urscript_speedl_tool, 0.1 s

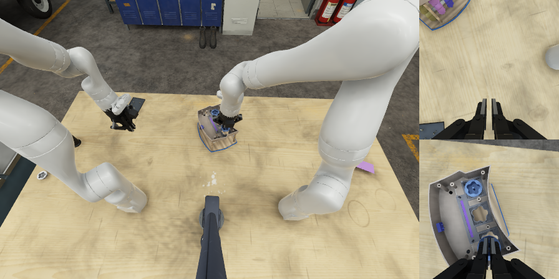R 74 661 476, -2 98 21, 100 1 7, 3. L -345 640 448, 16 99 -5, -32 1 -95, 8. Camera 810, 0 86 51, 100 0 0

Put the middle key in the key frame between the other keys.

speedl(in_tool([-0.005, 0.000, 0.002, 0.00, 0.00, 0.00]), a=5) # right
rq_move(255) # right
speedl(in_tool([-0.173, 0.140, -0.030, 0.09, 0.03, -0.30]), a=5) # left
rq_move(228) # left
